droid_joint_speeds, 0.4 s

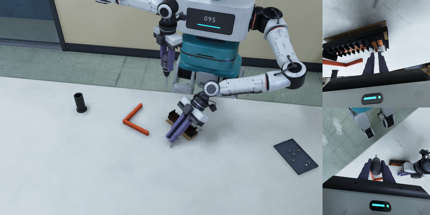R joints 120 39 -96 123 -63 89 117, 330 -129 201, 0 0 -100, 58 82 0, 35. L joints 80 26 -100 100 -138 45 -125, 560 -36 24, 54 -45 -71, 64 77 0, 14. Torso joints 267. Base. Camera 1307 172 961, -67 -23 -70, -32 95 0

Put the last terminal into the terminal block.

[0.00, 0.00, 0.00, 0.00, 0.00, 0.00, 0.00, 0.80, 0.00, 0.00, 0.00, 0.00, 0.00, 0.00, 0.00, 1.00, 0.000, 0.000, 0.000, 0.000]
